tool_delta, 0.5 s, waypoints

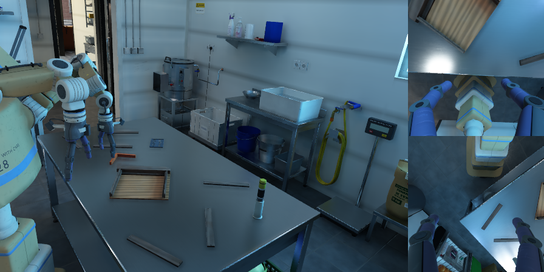R -355 454 833, 0 100 0, 4 0 100, 126, tips 0 -74 146, 0 74 147. L -397 593 1237, 0 100 0, 68 0 -73, 87, tips 0 53 146, 0 -51 147. Base. Camera 894, 3 37 93, 100 -7 0

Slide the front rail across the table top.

R500500500i500500500 L531451604500501447481t500488500i500507500 B500500500
